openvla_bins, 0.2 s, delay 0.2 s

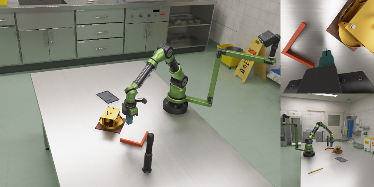R -64 165 1728, -7 80 60, -57 -52 63, 1. Camera 1079, 7 -87 -50

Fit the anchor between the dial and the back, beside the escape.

119 111 135 100 165 131 0
